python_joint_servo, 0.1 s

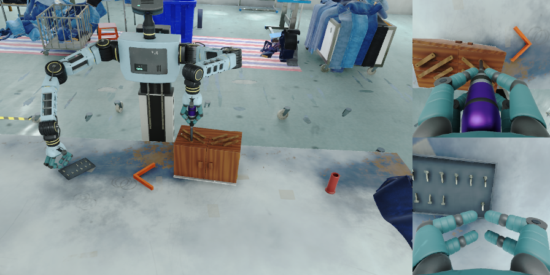R joints 73 53 -105 65 -83 55 -134, 524 -386 778, 7 9 -99, 81 -58 0, 9, tips 19 -13 109, 19 13 109, -19 13 109, -19 -13 109. L joints 109 49 -101 91 -78 93 -49, 512 247 1077, 0 0 -100, -1 -100 0, 9, tips 18 13 130, 19 -13 130, -19 -7 129, -19 6 130. Torso joints 727. Base. Camera 1777 289 1832, -83 2 -56, -1 100 5
right.servo_j([1.267, 0.922, -1.835, 1.141, -1.445, 0.954, -2.335])
right.gripper.move(0.009)
right.move_thumb(0.019, -0.013, 0.109)
right.move_index(0.019, 0.013, 0.109)
right.move_middle(-0.019, 0.013, 0.109)
right.move_ring(-0.019, -0.013, 0.109)
left.servo_j([1.898, 0.858, -1.757, 1.586, -1.363, 1.627, -0.863])
left.gripper.move(0.009)
left.move_thumb(0.018, 0.013, 0.130)
left.move_index(0.019, -0.013, 0.130)
left.move_middle(-0.019, -0.007, 0.129)
left.move_ring(-0.019, 0.006, 0.130)
torso.move(0.727)
base.move(0.000, 0.000, 0.000)

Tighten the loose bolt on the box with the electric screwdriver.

right.move_index(0.019, 0.013, 0.110)
left.servo_j([1.913, 0.852, -1.746, 1.570, -1.347, 1.654, -0.869])
left.gripper.move(0.000)
left.move_thumb(0.016, -0.013, 0.114)
left.move_index(0.025, 0.028, 0.094)
left.move_middle(-0.011, 0.018, 0.112)
left.move_ring(-0.011, -0.021, 0.111)
